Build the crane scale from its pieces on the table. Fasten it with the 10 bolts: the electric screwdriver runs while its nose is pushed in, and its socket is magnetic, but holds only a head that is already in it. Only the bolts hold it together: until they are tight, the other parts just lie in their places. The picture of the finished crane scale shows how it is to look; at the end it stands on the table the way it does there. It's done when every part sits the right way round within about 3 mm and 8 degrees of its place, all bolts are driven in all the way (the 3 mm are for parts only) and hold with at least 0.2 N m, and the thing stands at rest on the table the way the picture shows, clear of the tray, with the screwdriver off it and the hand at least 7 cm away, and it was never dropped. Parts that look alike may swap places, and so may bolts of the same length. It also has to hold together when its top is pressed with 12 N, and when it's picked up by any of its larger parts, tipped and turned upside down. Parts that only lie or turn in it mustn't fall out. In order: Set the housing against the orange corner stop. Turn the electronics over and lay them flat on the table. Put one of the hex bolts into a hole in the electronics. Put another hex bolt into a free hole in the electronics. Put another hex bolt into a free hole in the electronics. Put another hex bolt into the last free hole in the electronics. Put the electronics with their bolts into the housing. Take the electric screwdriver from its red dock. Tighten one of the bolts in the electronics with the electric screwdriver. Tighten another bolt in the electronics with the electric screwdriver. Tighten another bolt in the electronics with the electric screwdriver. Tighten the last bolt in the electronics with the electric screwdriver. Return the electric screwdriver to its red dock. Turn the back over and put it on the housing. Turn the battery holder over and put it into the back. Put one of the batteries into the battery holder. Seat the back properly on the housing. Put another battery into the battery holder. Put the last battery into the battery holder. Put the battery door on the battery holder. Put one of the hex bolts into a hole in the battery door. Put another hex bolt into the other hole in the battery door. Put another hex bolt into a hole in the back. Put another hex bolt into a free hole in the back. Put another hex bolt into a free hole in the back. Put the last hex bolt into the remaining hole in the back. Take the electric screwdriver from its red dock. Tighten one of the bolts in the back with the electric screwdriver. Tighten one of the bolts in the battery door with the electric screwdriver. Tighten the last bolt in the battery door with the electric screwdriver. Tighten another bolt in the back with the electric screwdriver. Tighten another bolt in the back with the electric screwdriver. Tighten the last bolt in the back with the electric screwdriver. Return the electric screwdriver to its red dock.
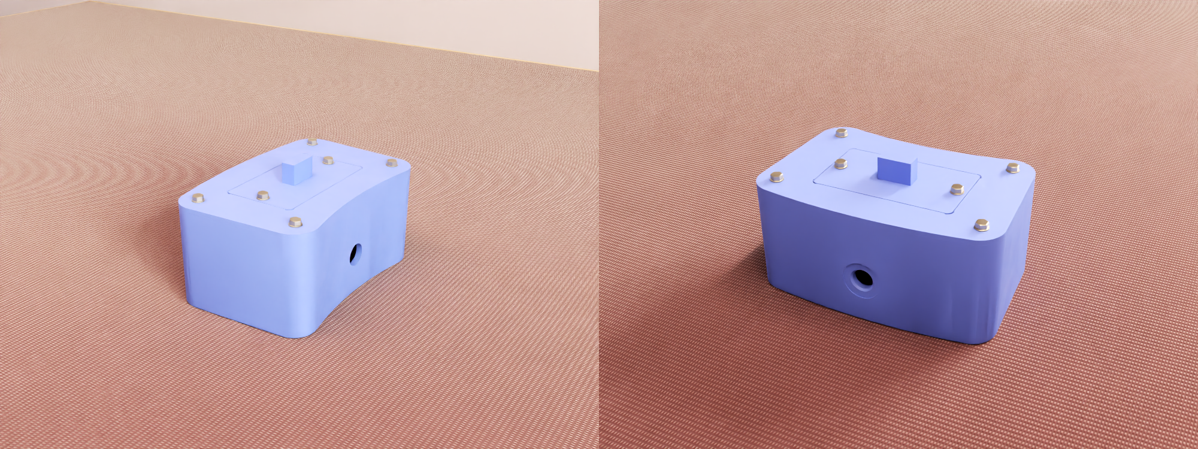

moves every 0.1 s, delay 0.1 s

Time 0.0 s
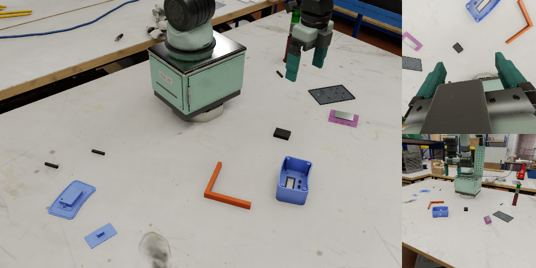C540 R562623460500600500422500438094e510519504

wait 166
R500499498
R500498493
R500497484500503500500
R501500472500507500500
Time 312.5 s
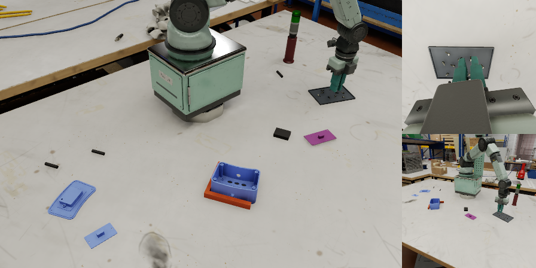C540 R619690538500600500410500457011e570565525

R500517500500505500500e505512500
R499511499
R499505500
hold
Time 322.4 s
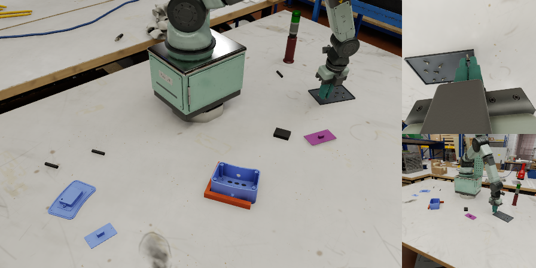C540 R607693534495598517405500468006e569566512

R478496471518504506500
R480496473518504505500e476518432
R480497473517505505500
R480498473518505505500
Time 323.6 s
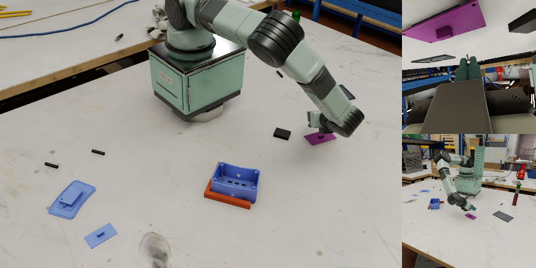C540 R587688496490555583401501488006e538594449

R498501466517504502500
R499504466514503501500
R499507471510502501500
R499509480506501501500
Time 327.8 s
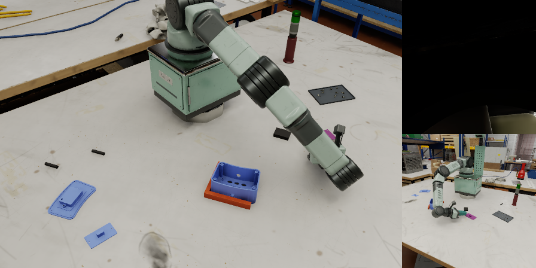C540 R586695477494532595400500494006e534622447

R500501501
R499501502
hold
R499500500
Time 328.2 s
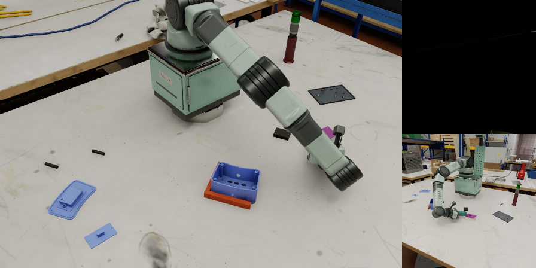C540 R586695478494532595400500493006e534622447

hold
R499500498
R500500499
R501500500
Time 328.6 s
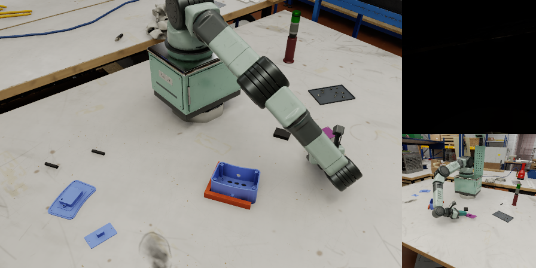C540 R585695478494532595400500493006e534622447

hold
R500500501
R499500501
R499500500
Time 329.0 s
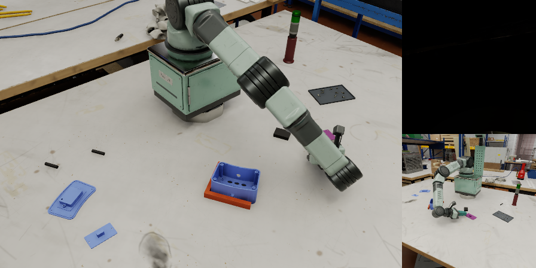C540 R586695478494532595400500493006e534622447

R499501499
R500502499
hold
hold
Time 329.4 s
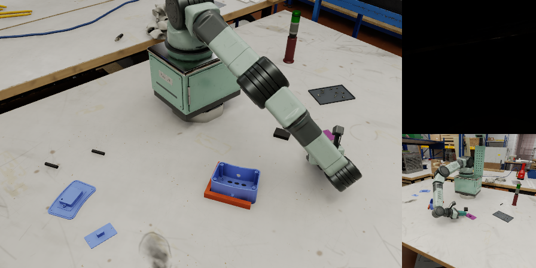C540 R585696477494532595400500494006e534623447

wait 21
R500501500500500500505
hold
hold
hold
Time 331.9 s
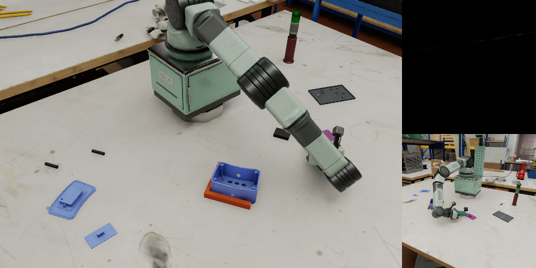C540 R585696478494532595400500494011e534623447

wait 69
R500499500
R500494500
R500488502
R500483512496498500500
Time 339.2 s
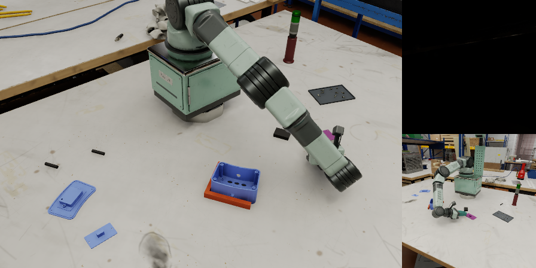C540 R585695478494532595400500493011e534622447

R499481523492494500500
R499485530488491499500e508459501
R499492531486490499500
R500496531485489499500
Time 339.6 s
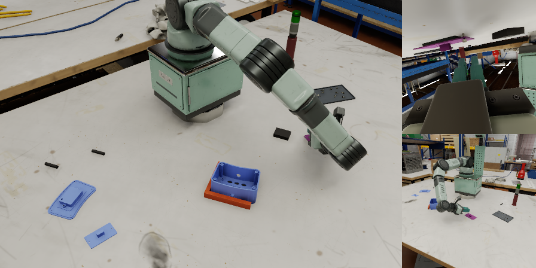C540 R585688486487541590401500486011e535608446

R500498530484488498500
R501500529484488497500
R503501529484489497500
R505502528485489496500
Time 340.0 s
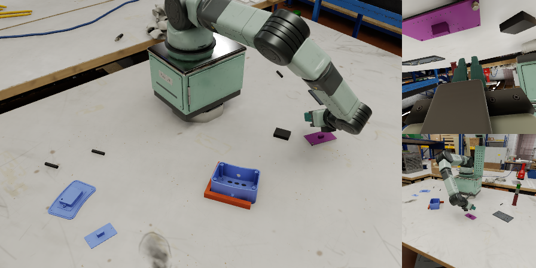C540 R585688499475561575405497470011e543593453

R507501530485488495500
R509502528485489495500
R510502526485489495500
R513501526485489494500
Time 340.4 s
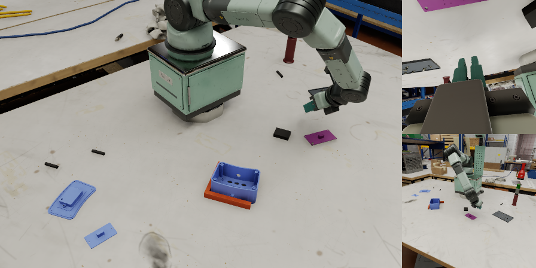C540 R588688511468577555410495456011e554582466

R516502525486489493500
R518503525487489493500
R519504524486489492500e518489543
R520504524486489491500
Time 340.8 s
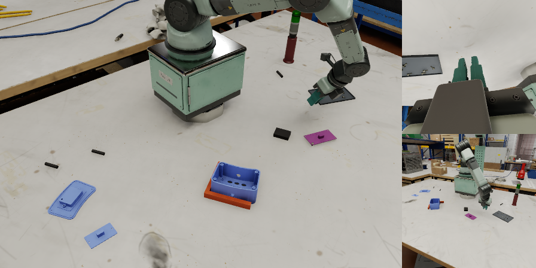C540 R594690522469589532418492443011e564575484

R520504524487489491500
R521505524487489491500
R521506524487489491500
R520507525490490492500
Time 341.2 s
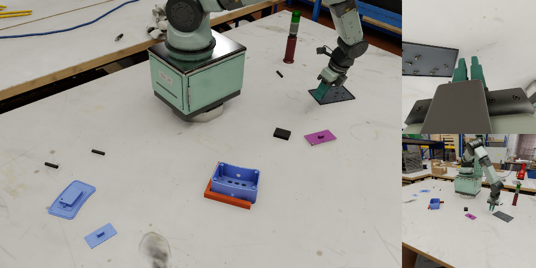C540 R603692532477597509427490432011e570571503

R517508522493493493500
R511509516496496496500
R506508511
R502506505
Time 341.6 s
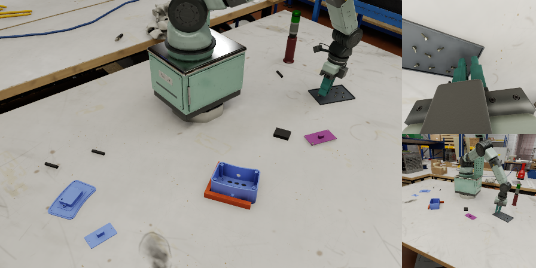C540 R610695541486599496434488426011e573573519

hold
R500500501500500499500
hold
R500500500
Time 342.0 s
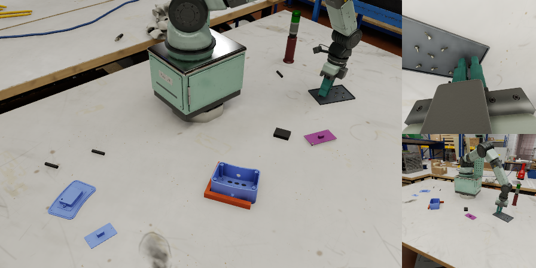C540 R610696543487599496434488426011e573574520

hold
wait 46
R495500504502500501500
R489499510504499501500
R487501512505499501500
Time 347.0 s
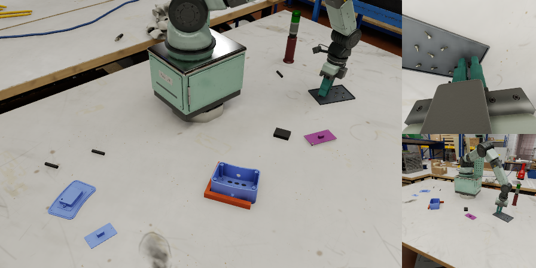C540 R609696543487599497434489425011e573574520

R488503511505499501500
R493505507504499501500
R497505503
R499505501
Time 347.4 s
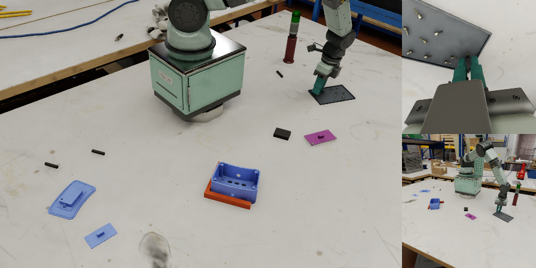C540 R605697547486599503436493424011e573574518

R500504500
hold
R500501500
R500500500500500500496
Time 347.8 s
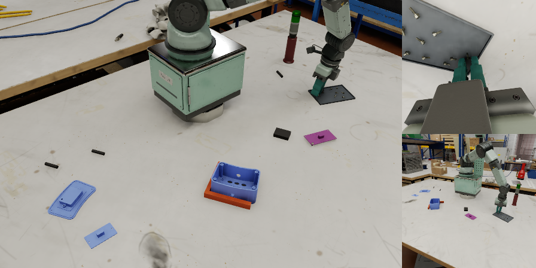C540 R605699548485599504436493424011e574575518

hold
R500500500500500500497
R500500500500500500497
hold
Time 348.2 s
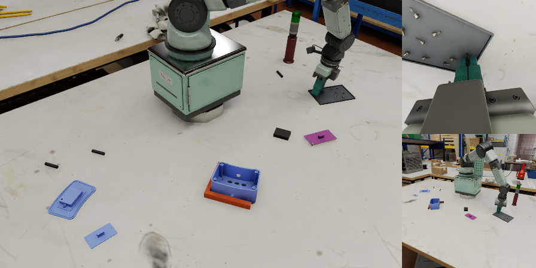C540 R605699548485599504436493424006e574575518

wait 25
R500495500
R499490498501500500500
R496485488503502503500
R491484476506504506500
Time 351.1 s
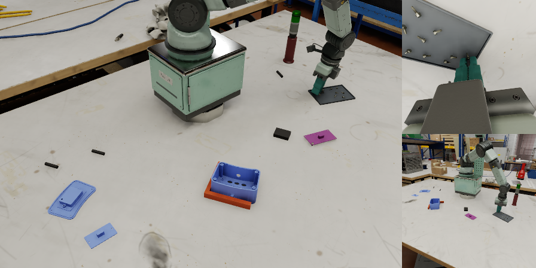C540 R605697547485599504436494424006e573573518

R488486469509506509500e491501450
R487490470511507511500
R486494471513508512500
R486497473513508512500
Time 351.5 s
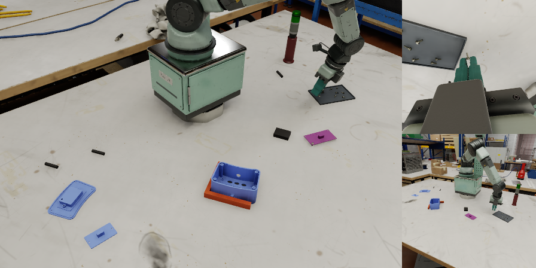C540 R600691536475595517431494428006e569573500

R486498472513508512500
R486498469514508511500
R487498470514508510500
R488498469515508510500
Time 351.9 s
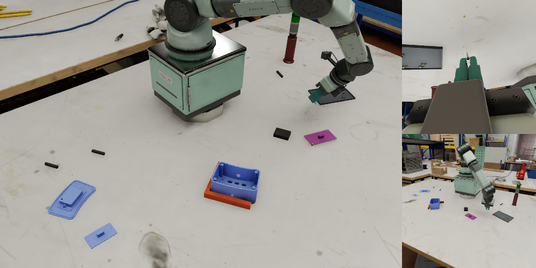C540 R594690524463585539424496436006e564581481

R489497471515508510500
R488497470515508510500e481529467
R488497472515508509500
R489498472515508509500
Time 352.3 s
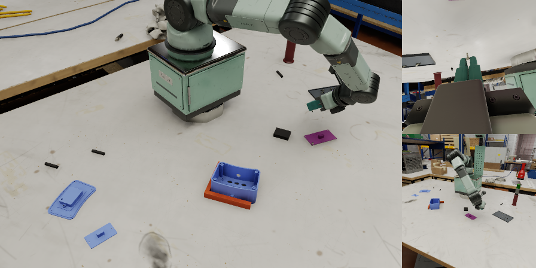C540 R590689512458568560417498445006e557592466

R490499473515508508500
R491500472515508507500
R490501470515507507500
R489503470514507507500
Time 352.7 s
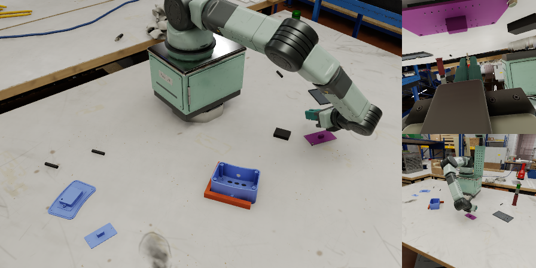C540 R585688500460548578411499455006e549604457

R490506476510505504500
R493508482506503502500
R496509489
R498510496
